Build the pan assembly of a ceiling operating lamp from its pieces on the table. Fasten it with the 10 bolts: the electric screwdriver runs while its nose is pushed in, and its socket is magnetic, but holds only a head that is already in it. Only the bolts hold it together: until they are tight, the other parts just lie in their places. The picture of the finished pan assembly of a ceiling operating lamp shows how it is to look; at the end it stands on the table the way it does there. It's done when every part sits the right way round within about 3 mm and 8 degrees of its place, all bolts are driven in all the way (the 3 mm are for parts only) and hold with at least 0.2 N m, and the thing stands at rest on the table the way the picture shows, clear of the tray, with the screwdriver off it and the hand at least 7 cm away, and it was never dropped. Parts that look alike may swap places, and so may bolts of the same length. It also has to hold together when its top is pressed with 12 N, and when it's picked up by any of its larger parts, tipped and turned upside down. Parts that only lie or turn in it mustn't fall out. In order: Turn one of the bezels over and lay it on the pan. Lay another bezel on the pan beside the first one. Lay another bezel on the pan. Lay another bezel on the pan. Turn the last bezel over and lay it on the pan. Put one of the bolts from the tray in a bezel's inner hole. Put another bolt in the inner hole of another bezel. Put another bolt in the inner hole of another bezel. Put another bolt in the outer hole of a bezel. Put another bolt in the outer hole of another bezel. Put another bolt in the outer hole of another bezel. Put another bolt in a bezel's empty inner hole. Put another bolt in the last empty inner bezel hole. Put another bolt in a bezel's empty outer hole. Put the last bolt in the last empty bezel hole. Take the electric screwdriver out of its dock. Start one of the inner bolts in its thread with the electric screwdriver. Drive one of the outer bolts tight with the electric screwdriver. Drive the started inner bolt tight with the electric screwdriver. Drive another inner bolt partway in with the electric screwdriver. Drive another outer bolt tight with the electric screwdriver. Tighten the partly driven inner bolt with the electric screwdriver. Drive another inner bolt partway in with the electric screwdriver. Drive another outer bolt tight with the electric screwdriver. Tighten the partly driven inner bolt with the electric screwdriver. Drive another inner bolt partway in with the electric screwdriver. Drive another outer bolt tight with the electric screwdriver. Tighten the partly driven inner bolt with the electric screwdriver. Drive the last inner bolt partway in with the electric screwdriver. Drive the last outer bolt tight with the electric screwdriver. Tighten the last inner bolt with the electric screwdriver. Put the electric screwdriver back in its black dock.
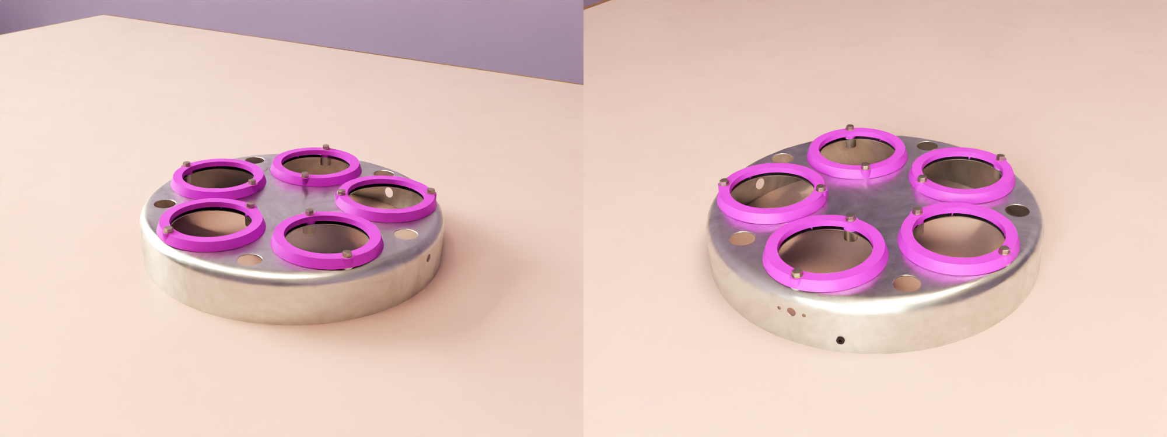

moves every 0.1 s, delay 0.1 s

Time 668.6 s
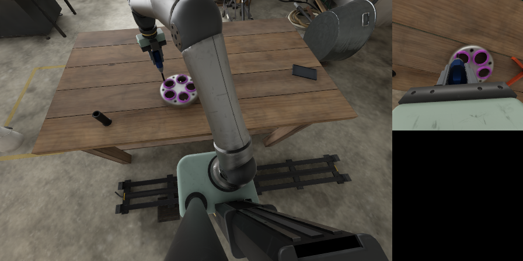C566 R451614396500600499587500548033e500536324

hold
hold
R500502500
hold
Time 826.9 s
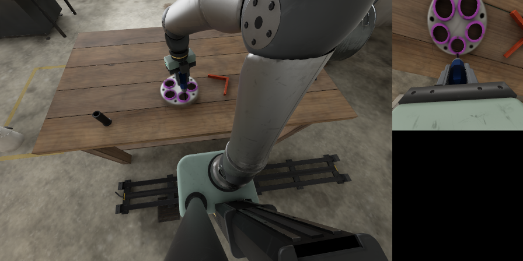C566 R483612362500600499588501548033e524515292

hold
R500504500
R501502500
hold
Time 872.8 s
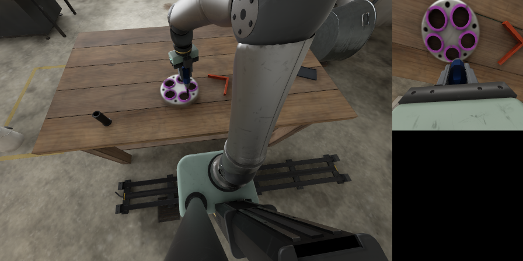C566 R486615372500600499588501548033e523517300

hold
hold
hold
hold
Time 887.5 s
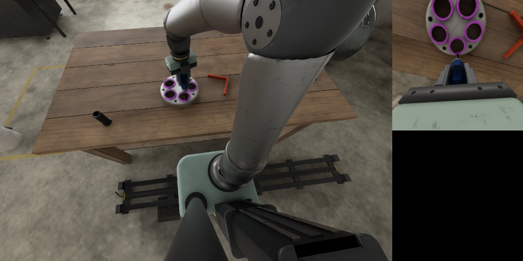C566 R484613362500600500588500548033e524515292

hold
R500503499
hold
hold
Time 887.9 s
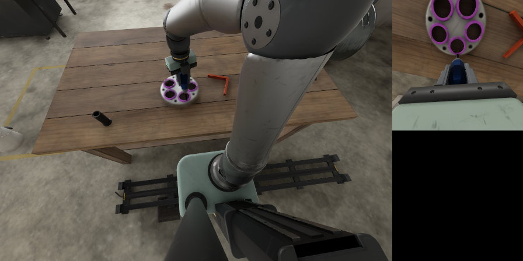C566 R484613362500600500588500548033e524515292

R500502500
R499500500
R500499499
R500499499
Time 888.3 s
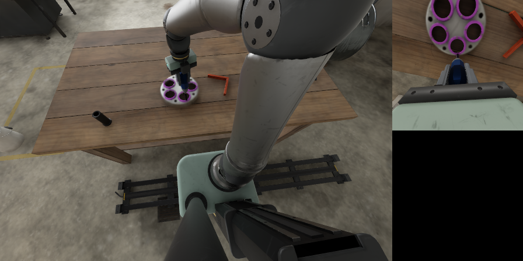C566 R484613362500600499588500548033e524515292

hold
hold
hold
hold
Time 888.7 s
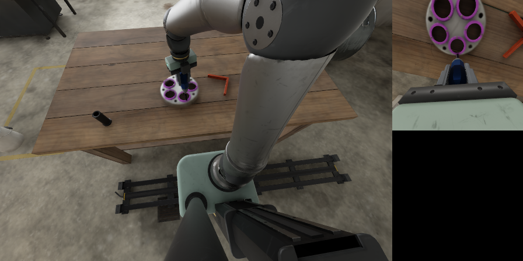C566 R484613362500600500588500548033e525515292

hold
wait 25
R500502500
R500505500
R500507499
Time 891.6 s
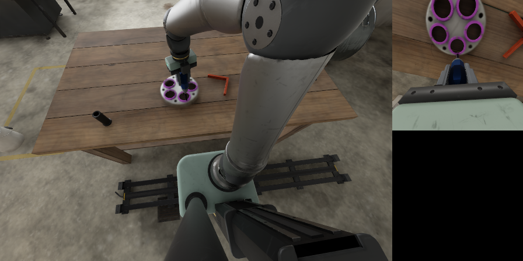C566 R484613362500600499588500548033e524515292

R500508499
hold
R500507500
hold
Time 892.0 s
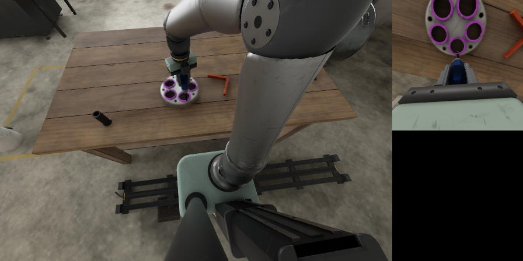C566 R484614362500600500588500548033e524515293

R500508499
hold
hold
hold
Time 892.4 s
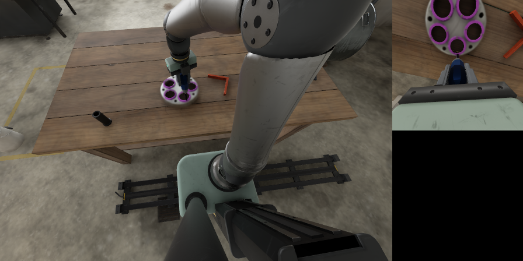C566 R484614362500600500588500548033e524515293

hold
R500508499
hold
hold
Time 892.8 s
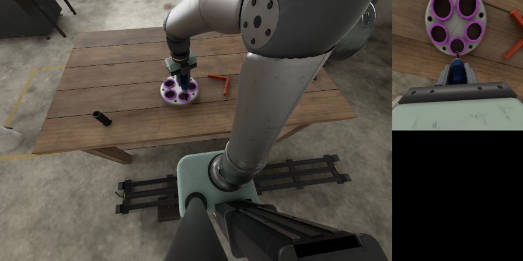C566 R484614362500600500588500548033e524515293

R500508500
hold
R500508499
R500508499
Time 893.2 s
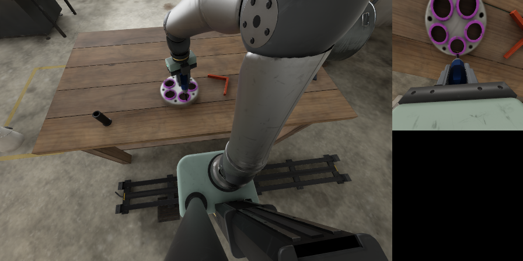C566 R484614362500600499588500548033e524515293

hold
hold
hold
R500508499
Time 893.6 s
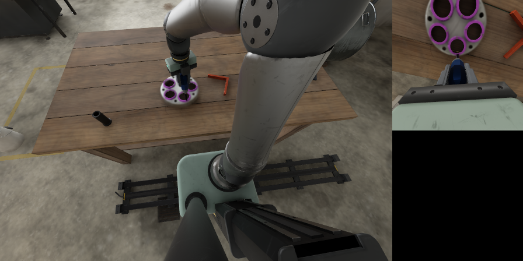C566 R484614362500600500588500548033e524515293

hold
hold
hold
hold
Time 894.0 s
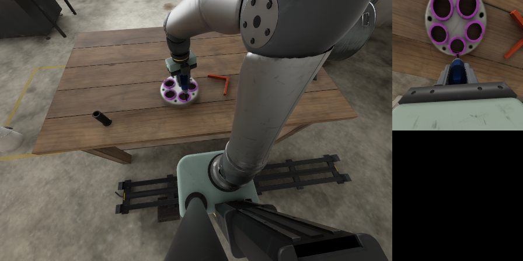C566 R484615362500600500588500548033e524515293

R500508500
hold
hold
R500508499
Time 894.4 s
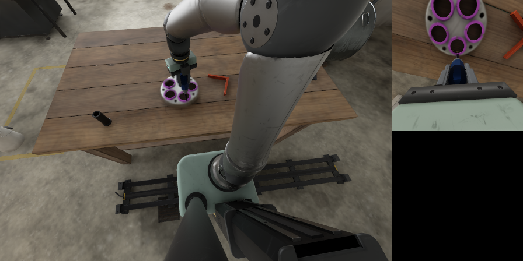C566 R484615362500600499588500548033e524515293

hold
hold
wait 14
R502507500499500502500
R504505502498500504500
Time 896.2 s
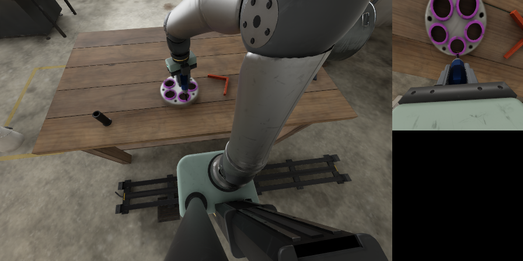C566 R484615362500600500588500548033e524515293

R509504504496500508500
R513504507494500511500
R516505508493500513500
R516507508493500513500
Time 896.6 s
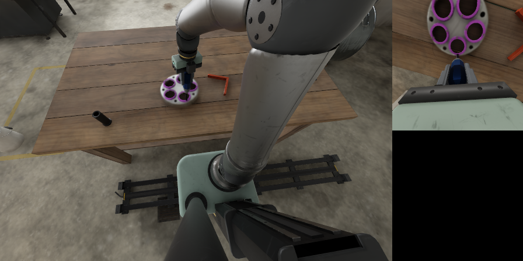C566 R488614364488599494587514548033e526515295

R516508508493500513500
R515509508493500512500
R514509507494500511500
R514509506495500511500
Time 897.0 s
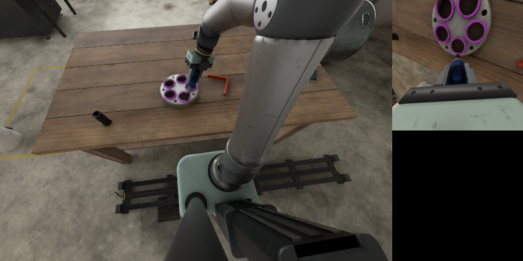C566 R495615367466592482581539545033e531517302

R511507505496500508500
R508505504497500504500
R506499504499500501500
R506494504500500498500
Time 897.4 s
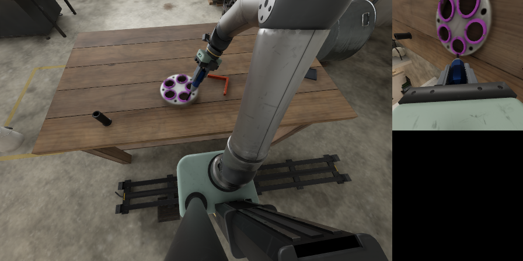C566 R500617370452584475574554541033e535520310

R496488506503500493500
R483486509506500488500
R472487510509500484500
R467489508510500482500
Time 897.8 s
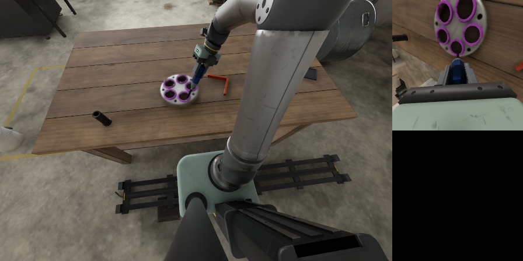C566 R498613373461590479579544543033e532519307

R465490507510500481500
R463490507510500481500
R469493507508500485500
R480497505506500490500
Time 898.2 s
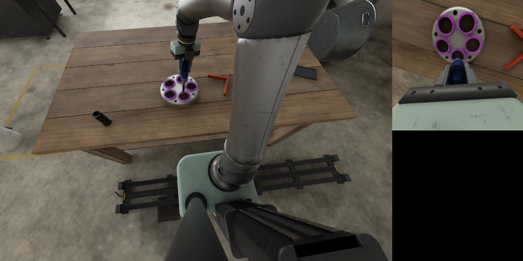C566 R482609376489599494587512548033e523519304

R491500503503500494500
R497501501
hold
hold
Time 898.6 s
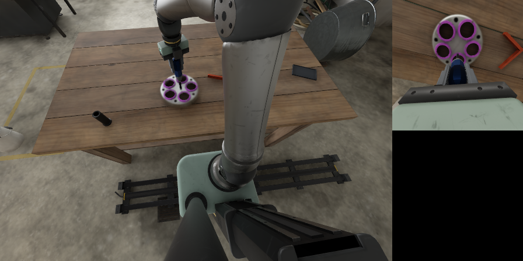C566 R476610378500600499588500548033e519520305

hold
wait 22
R500500500
R500501499
R501502498
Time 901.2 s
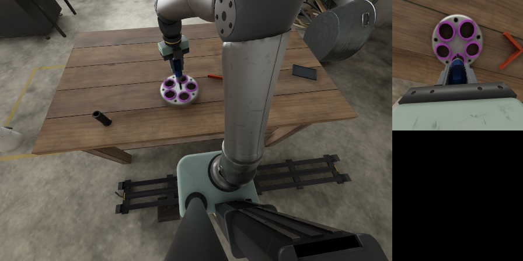C566 R477610378500600499588501548033e519520305

R501503498
R501503499
R501503500
R501502500
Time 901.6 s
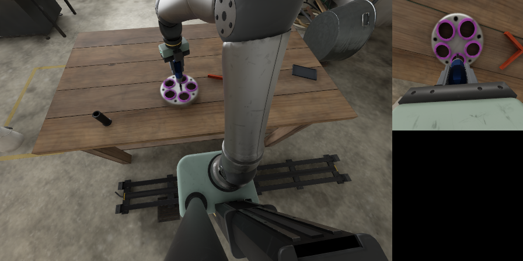C566 R477612377500600499588501548033e519520305

hold
R500500500
hold
R500499500
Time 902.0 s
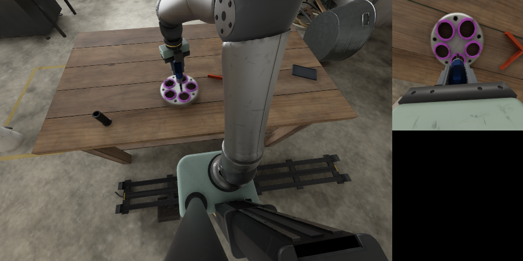C566 R477612377500600499588501548033e519520305

hold
hold
hold
hold
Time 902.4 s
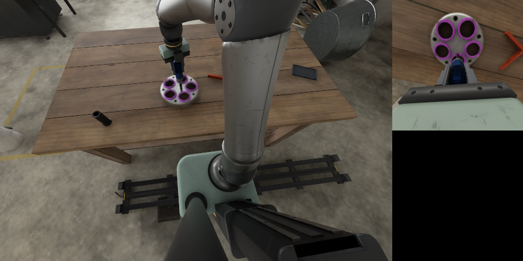C566 R477612377500600499588501548033e519520305

hold
hold
hold
R501498500
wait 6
R500501500
R500504500
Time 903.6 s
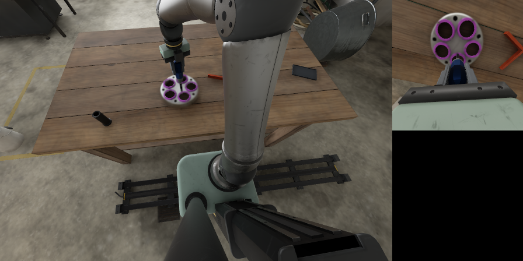C566 R477612377500600499588501548033e519520305

R500506500
R500508500
R500508500
hold
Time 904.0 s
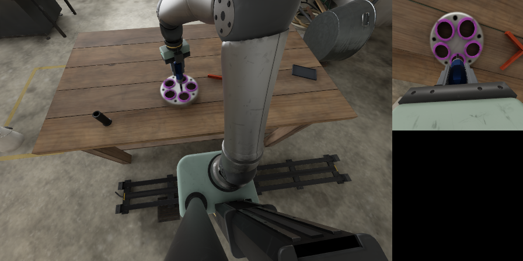C566 R477613377500600499588501548033e518520306

R499507500
R501508501
hold
hold
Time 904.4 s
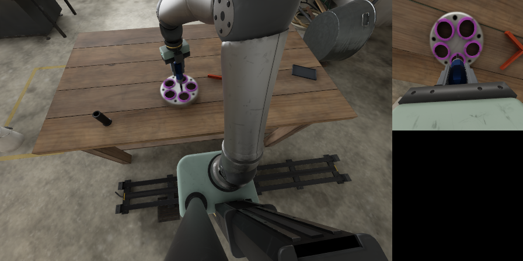C566 R477613377500600499588500548033e518520306

R500509501
hold
hold
hold
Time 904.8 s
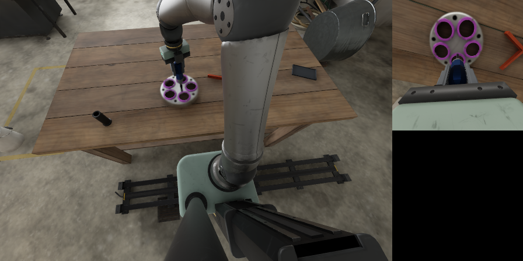C566 R477613377500600499588500548033e518520306

R500508501
hold
hold
R499509500
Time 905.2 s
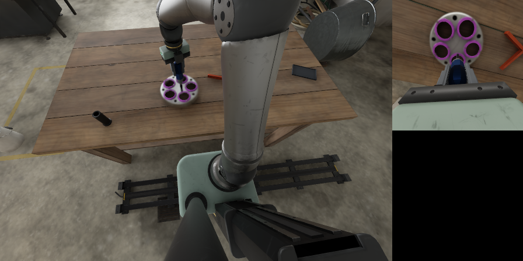C566 R477613377500600499588500548033e518520306

hold
hold
hold
R499508500
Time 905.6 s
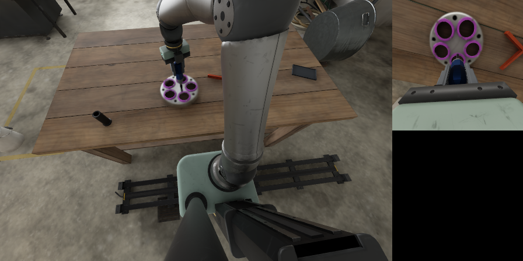C566 R477613377500600498588500548033e518520306

hold
hold
R500509499
hold
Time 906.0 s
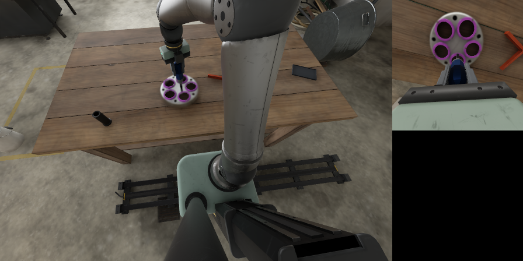C566 R477613377500600499588500548033e518520306

hold
hold
R500508499
hold
